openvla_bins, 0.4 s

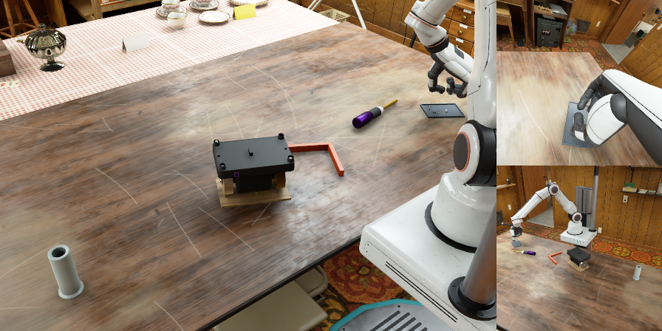R 607 -219 1492, -1 67 75, 98 16 -13, 0, tips 24 52 155, 26 82 157, 9 61 105, -14 57 93, -30 56 85. Camera 766, 0 -80 -60

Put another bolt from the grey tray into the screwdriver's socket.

130 132 122 128 132 131 0 128 128 128 128 128 128 128 128 128 128 128 128 128 128 128
